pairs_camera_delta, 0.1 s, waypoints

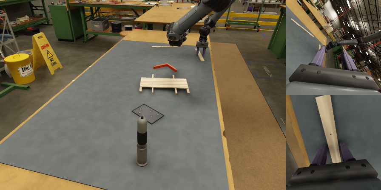R 521 -367 1714, -1 84 54, -100 -4 5, 45. L 268 -423 1253, 37 -50 78, 66 -45 -60, 52. Base. Camera 626, 1 -84 -54

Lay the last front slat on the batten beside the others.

R: position x=-1 y=-1 z=-1 rotation rx=-0.1 ry=+0.2 rz=+0.2 | L: position x=+0 y=+1 z=+0 rotation rx=-0.4 ry=+0.0 rz=-0.1 | base forward=+0 left=-1 turn_left=+0.0
